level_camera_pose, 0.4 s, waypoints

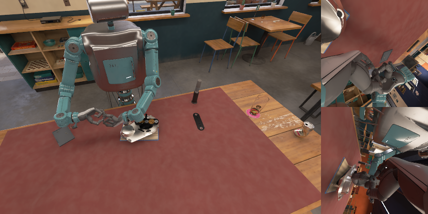R -346 709 594, 90 34 -27, 37 -28 89, 11, tips 17 29 106, 17 65 107, 7 44 67. L -355 709 598, -94 -34 5, 34 -94 -2, 11, tips 18 -29 107, 18 -65 107, 6 -45 63. Base. Camera 850, 0 71 70, 100 -1 0
R414677399590534473537472589011t500500500i500500500m500500500 L411677400406466505534406498011t500500500i500500500m500500500 B500500500

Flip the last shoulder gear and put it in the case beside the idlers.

R414677399590534473537472589008t500501500i500497499 L411677400406466505534406498000t501494497i501505498
